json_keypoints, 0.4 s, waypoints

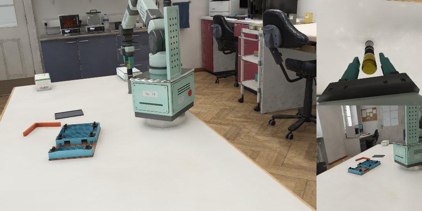R 451 -395 936, 0 0 -100, -85 52 0, 58. Camera -783 1411 1347, 48 -83 -30, -87 -48 -6
{"arm": {"points": [451.6, -394.3, 1056.1, 484.7, -415.2, 936.2, 418.2, -374.5, 936.1]}}

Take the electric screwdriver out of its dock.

{"arm": {"points": [450.9, -393.9, 1025.1, 484.0, -415.0, 905.2, 417.5, -374.2, 905.0]}}
